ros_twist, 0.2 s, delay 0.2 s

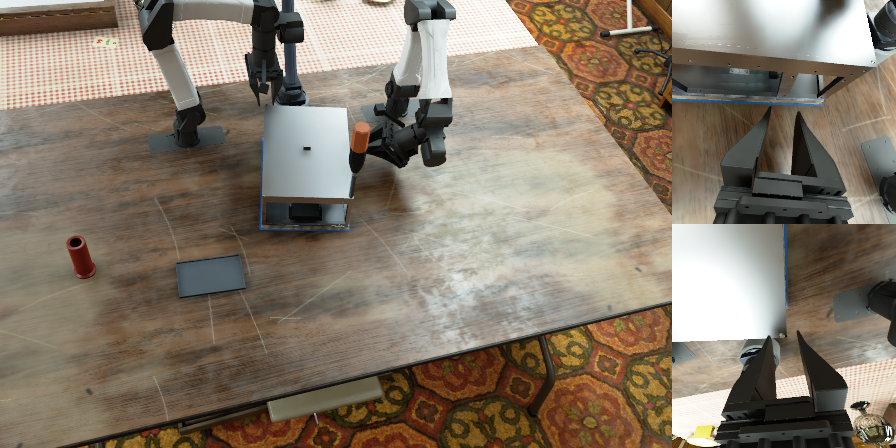R 105 -96 899, 1 0 -100, -9 -100 0, 33. L 241 128 833, -28 -68 -68, -92 38 0, 32. Camera 1401 -410 2071, -58 25 -78, 29 95 9

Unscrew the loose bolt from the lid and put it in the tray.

right_twist: {linear: {x: 0.000, y: 0.000, z: 0.000}, angular: {x: 0.00, y: 0.00, z: 0.00}}
right_gripper: {position: 0.025}
left_twist: {linear: {x: 0.000, y: 0.000, z: 0.000}, angular: {x: 0.00, y: 0.00, z: 0.00}}
left_gripper: {position: 0.032}
